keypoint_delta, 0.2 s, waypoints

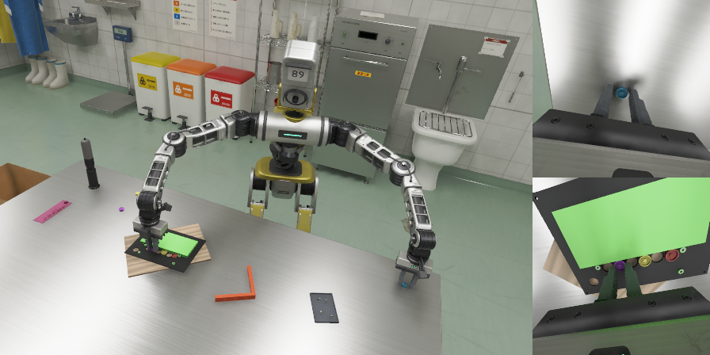R -331 956 982, 0 100 0, 95 0 -31, 14. L 585 969 896, 1 100 1, -93 0 37, 29. Base. Camera 986, 5 53 84, 100 -9 0

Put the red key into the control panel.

R500500500 L500503500 B500500500
